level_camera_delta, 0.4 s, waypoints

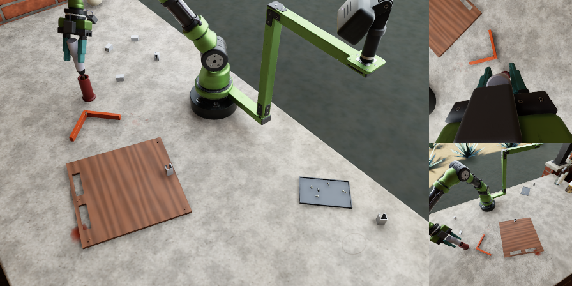R -465 784 1099, -12 82 -56, -98 0 21, 39. Camera 970, 0 74 68, 100 0 0

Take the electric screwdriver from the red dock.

R501437496501500500462
